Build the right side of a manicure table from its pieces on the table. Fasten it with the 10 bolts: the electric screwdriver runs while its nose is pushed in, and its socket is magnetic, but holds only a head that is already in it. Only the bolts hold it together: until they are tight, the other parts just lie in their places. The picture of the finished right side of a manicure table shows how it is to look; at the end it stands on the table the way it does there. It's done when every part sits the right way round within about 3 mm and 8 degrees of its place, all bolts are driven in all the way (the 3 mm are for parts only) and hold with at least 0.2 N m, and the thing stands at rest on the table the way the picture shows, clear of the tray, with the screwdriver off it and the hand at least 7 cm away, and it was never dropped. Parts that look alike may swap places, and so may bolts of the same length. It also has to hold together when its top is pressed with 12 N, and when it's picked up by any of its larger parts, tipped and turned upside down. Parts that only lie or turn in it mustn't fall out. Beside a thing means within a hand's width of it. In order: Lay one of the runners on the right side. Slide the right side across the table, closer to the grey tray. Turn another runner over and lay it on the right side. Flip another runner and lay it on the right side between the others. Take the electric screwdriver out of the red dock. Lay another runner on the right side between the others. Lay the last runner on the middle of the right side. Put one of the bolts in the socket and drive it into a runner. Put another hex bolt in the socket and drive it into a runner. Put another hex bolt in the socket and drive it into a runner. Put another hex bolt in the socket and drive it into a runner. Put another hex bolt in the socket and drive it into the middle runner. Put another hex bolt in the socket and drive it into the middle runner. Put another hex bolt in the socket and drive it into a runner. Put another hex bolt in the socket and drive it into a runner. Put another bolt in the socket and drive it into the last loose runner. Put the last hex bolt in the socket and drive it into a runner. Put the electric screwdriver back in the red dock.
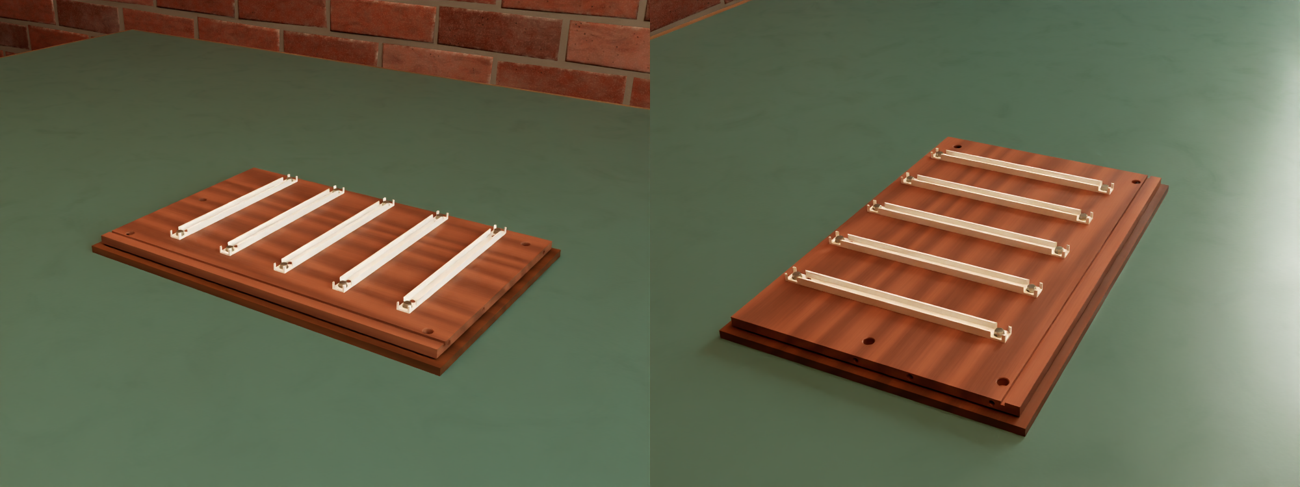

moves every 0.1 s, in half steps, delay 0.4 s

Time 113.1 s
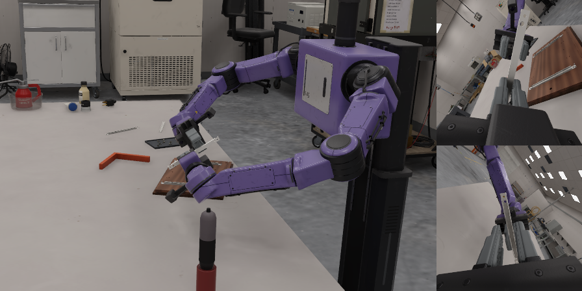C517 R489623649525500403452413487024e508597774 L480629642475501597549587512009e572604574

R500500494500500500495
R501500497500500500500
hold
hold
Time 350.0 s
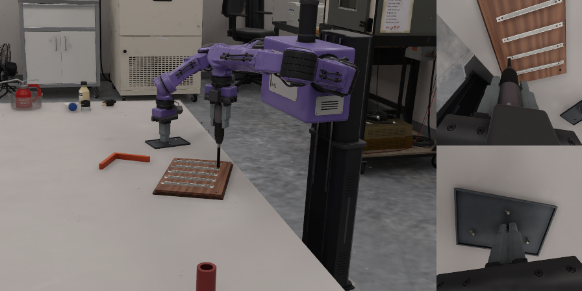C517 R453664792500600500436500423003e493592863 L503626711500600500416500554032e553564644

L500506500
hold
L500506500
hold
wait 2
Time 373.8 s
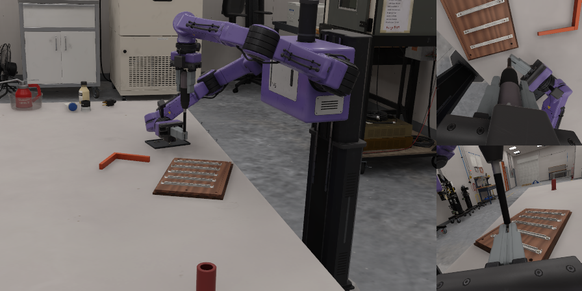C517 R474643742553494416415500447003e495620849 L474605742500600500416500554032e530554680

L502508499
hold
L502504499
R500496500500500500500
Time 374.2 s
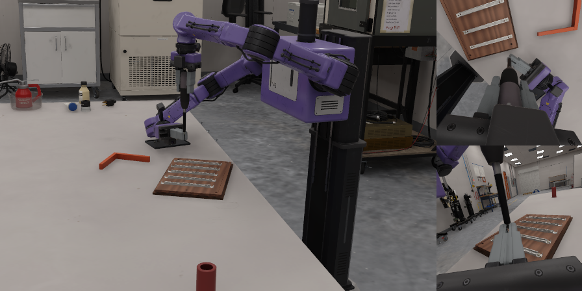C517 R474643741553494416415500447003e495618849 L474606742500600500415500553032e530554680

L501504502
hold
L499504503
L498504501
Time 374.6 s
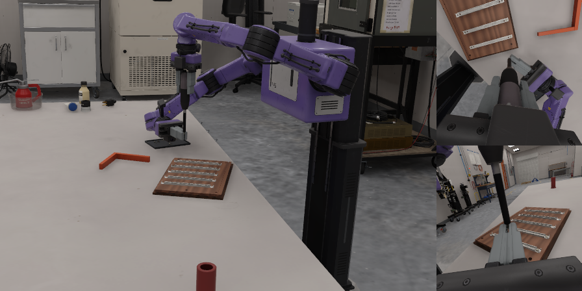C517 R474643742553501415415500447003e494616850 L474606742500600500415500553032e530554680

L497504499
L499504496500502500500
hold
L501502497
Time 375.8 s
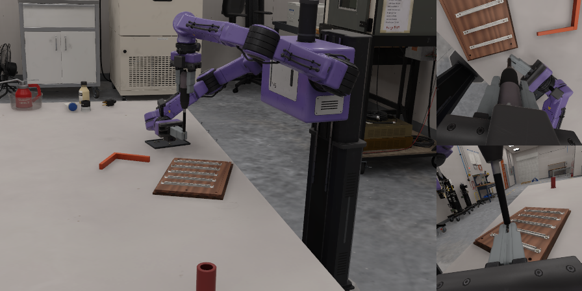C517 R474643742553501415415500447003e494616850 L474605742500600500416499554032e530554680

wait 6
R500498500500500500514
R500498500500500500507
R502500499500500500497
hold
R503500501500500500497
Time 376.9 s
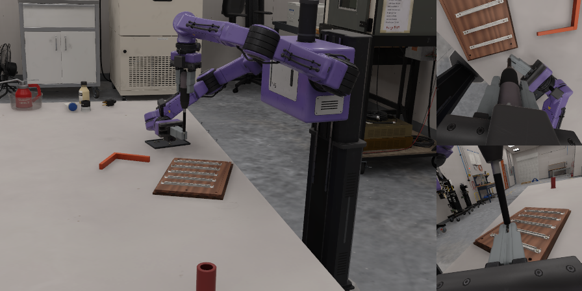C517 R474643742553500415415500447005e494616850 L474605742500600500416499554032e530554680

hold
hold
hold
R495500506 L503496495
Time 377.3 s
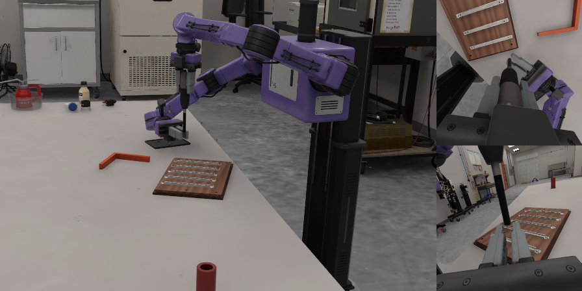C517 R474643742553500415415500447010e494616850 L474605742500600500416500554032e530554680

R488502516e503504501 L508492487
R482504529499498509500 L517492474
R477506541496498522500 L529496458
R476508543491496545500 L540506439
R480510542488494569500 L550516419
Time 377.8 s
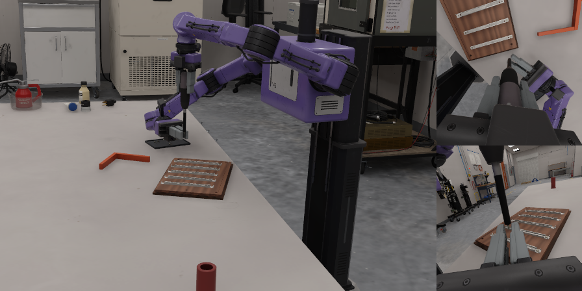C517 R473643743553500415415500447010e494616851 L474605741500600500416500554032e531553679

R485514538484490591500e508482525 L558526402
R487514538484482603500 L565534394
R487514540482476610500 L568538389e572528396
R486514542483468612500 L570540388
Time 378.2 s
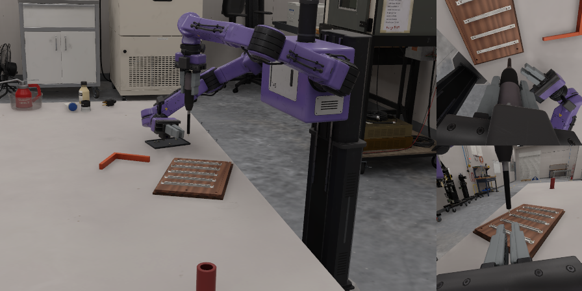C517 R469645750554508416418480446010e495614853 L480606732499600500416499554032e535553669

R485514545484462610500 L567540391
R483514545486454609500 L563540399
R483514545487448605500 L552540417
R483512545490440602500e499466517 L538538440
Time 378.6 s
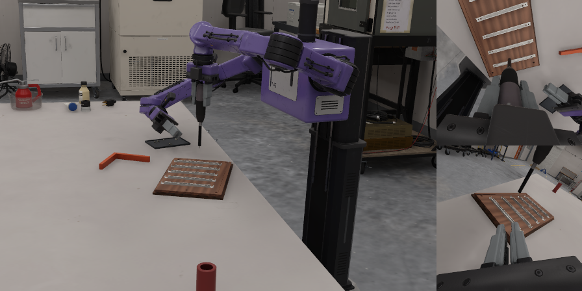C517 R467647756551532420454432443010e496611858 L491612714499600500416499554032e547557651

R483512545491434599500 L522534464
R480512544494430596500 L509526482
R480512544497424591500 L502518493
R480512544500420586500
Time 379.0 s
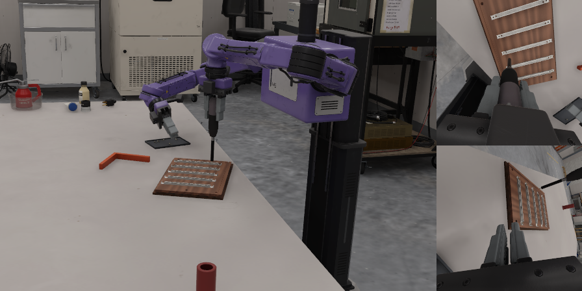C517 R464650764545556430519418446010e497606862 L500619699499600500416499554032e560562641

R480510544502414581500 L500504500
R479510546505410576500
R479508546508406571500
R479508548510402566500
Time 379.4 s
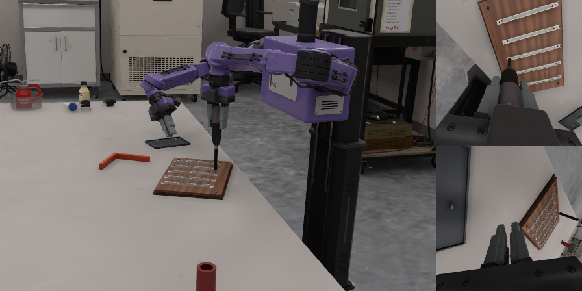C517 R460652771535576446577444471010e496602863 L501623697500600500416500554032e562563639

R479506548515400560500
R479506548519396555500
R479506548522396550500e497502497
R479506548526396542500
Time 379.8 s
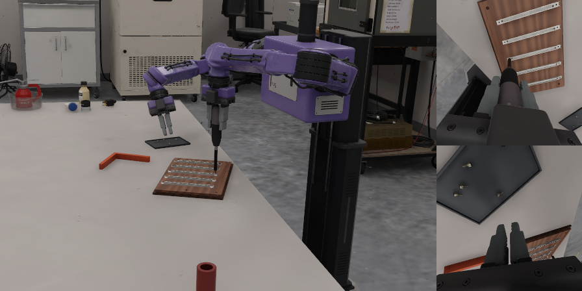C517 R457653779523590464597483519010e496600864 L501624697500600500416500554032e562563639

R482510543525404534500
R484516536525418526500
R489524524518442517500
R492532515511464509500e500516494
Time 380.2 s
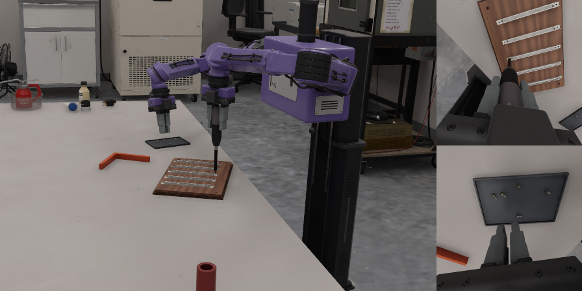C517 R453654787510598486570504572010e496599864 L501624697500600500416500554032e562564639

R496530508506482505500
R499524503
R501514502
hold
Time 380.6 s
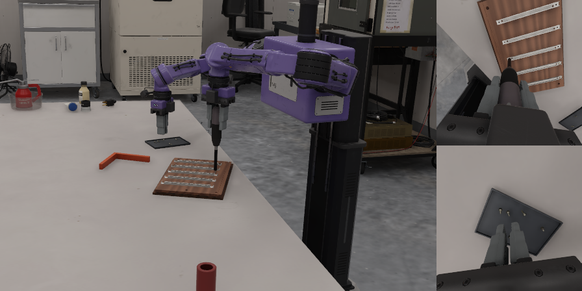C517 R450658792501600499536501593010e495600863 L501624697500600500416500554032e562564639

hold
R500500500
hold
hold
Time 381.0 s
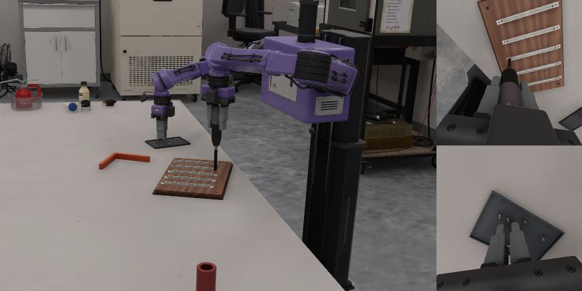C517 R450661792500600500533500594010e496602863 L501624697500600500416500554032e562564639

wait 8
L501502504
R500502500 L504506505
R501506502 L504510505
R503512501 L503510503
R503518501 L501510502
R502520499 L501508502
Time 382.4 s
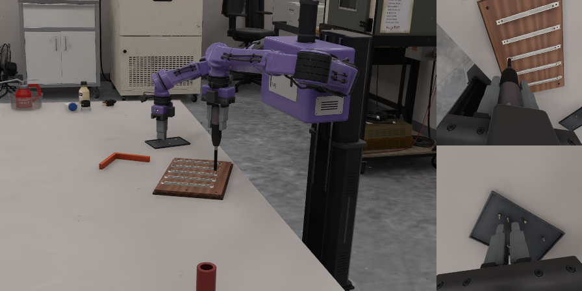C517 R450661792500600500533500594010e496602863 L501624697500600500416500554032e562564639

R501520497 L501506502
R499514498 L501506502
R501510497
hold
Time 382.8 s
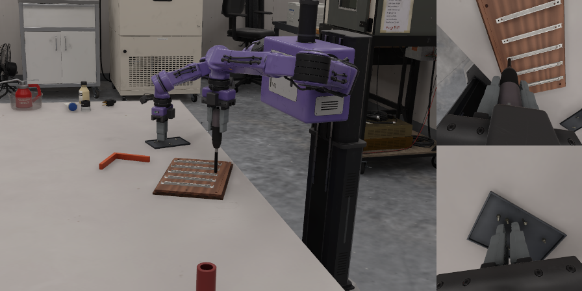C517 R450664793500600500533500594010e496602863 L501626698500600500416500554032e561565639

hold
R500502500
hold
hold
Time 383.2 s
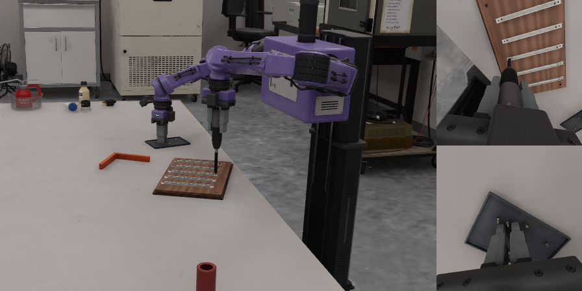C517 R450666792500600500533500594010e496603862 L501626698500600499416500554032e561565639

hold
hold
R500502500500500500497
hold
R500502500500500500497
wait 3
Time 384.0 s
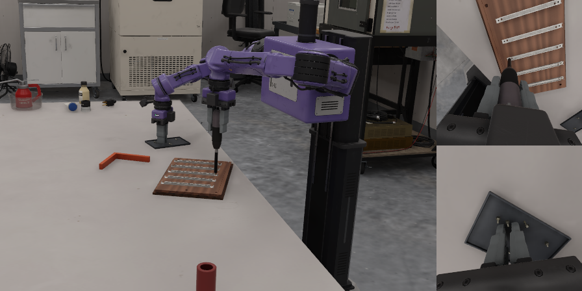C517 R451666792500600500533500594005e496603862 L501626698500600499416500554032e561565639

hold
R500502500502500499509
hold
hold
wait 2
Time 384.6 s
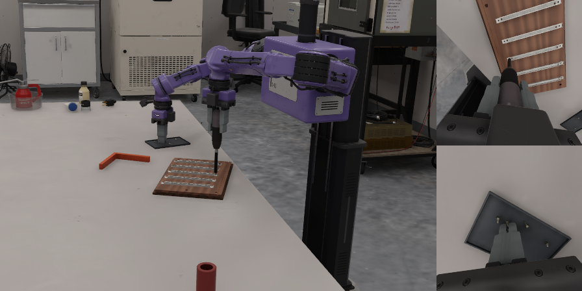C517 R451666792500600500533500594002e496603862 L501626698500600499416500554032e561565639

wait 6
L500500500
L500496500
L502494499
hold
hold
L500500500
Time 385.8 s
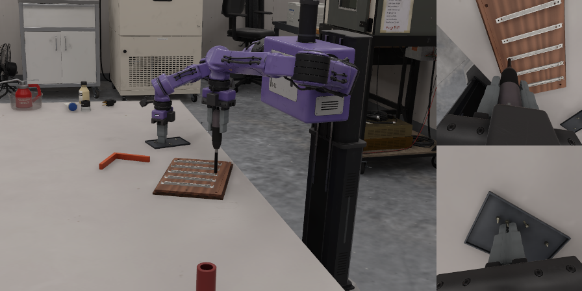C517 R451666792500600501533499594003e496603862 L501626698500600499416500554032e561564639

L499502498
L499506498
hold
L500504500
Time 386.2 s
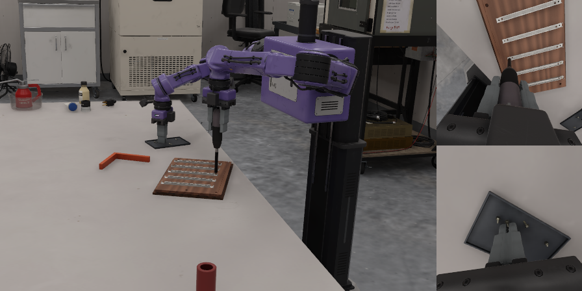C517 R451666792500600501533499594002e496603862 L502626698500600500416500554032e561564639

hold
hold
hold
hold
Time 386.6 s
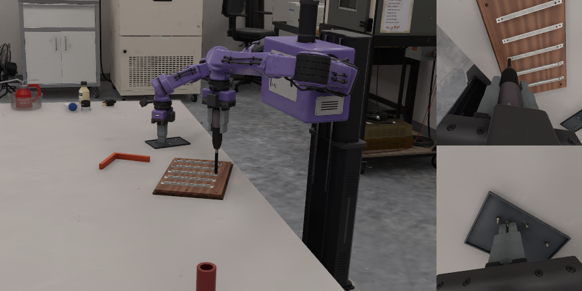C517 R451666792500600501533499594002e496603862 L502626698500600500416500554032e561565639

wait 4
R500496500
R500488500 L500502500
R500472500498504501500 L500506500
R503458497497508499500 L500510500
R507456487495522497500e499490503 L500514500
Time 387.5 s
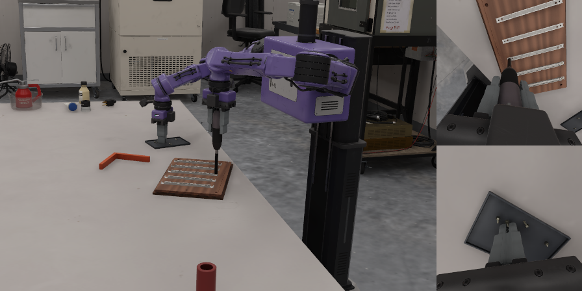C517 R451666792500600501533499594003e496603862 L502627698500600500416500554032e561565639

R512466477491542492500 L500518500
R520480462488566487500 L500518500
R526490450483588480500e494502494 L500516500
R531496440483602474500
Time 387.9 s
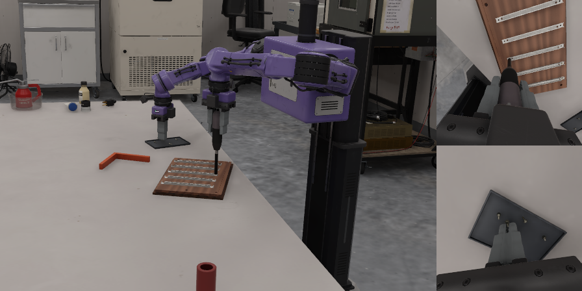C517 R451660792500600499538500593003e495601863 L502628698500600500416500554032e561565639

R534500435484610469500
R535500432487612464500e495508489
R535500432490612461500
R535498432493610456500
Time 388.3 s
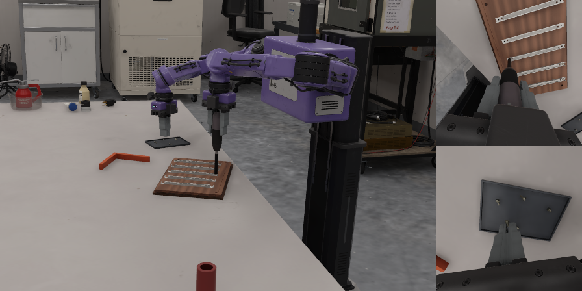C517 R455657785507599489575502566003e494601862 L502628698500600499416500554032e561566639

R536498434493608452500e495510489
R535498432496606447500 L499514498
R534498435497604444500
R534496435502602441500e496510489
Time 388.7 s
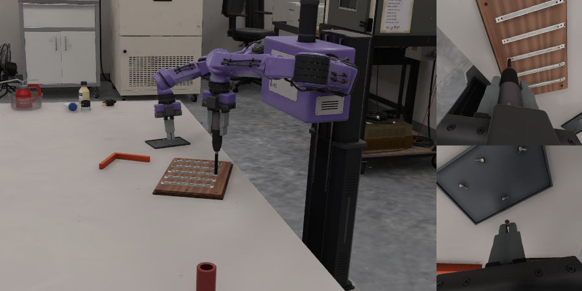C517 R462657773516595475599485507003e493602860 L502628698500600500416500554032e561565639

R533494437504600438500
R535496437506598431500
R535496439509596428500e496512489
R535496437512592425500
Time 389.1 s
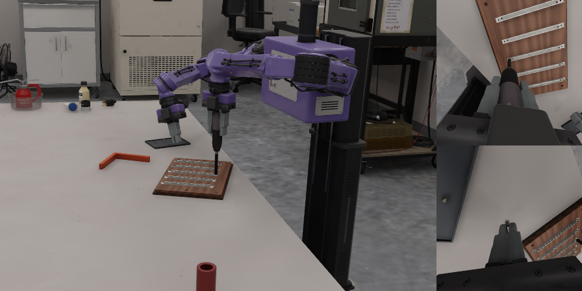C517 R468657762525588461576457452003e492603858 L502628698500600500416500554032e561566639

R537496436513588422500
R537496436514586418500e495516483
R537496436516582416500
R535496437519578412500
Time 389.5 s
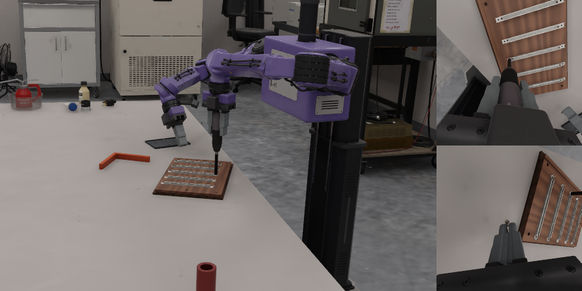C517 R474656752534579448517441421003e491605855 L502629698500600500416500554032e561565639

R531496440521574412500e493516479
R529502445519564419500
R526512454516550430500
R519522467512534450500
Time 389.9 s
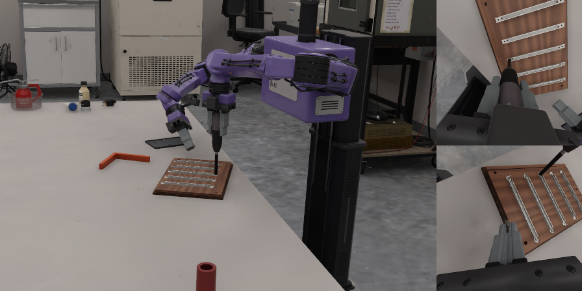C517 R481655741541566437451457424003e490607852 L502629698500600500416500554032e561566639

R510530480509520468500
R503526489e503518491
R501518496
R499510498500502500500
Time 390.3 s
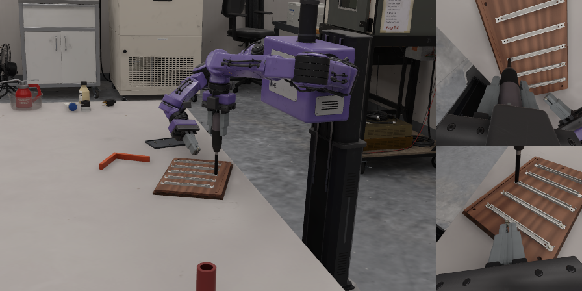C517 R485657733545555430418493443003e489610849 L502629698500600500416500554032e561566639

R500504500500502500500
hold
hold
hold
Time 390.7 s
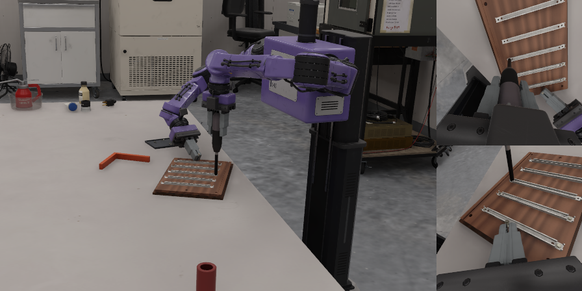C517 R486660732546553429416500446003e490612847 L501629698500600500416500554032e561566639

hold
hold
hold
hold
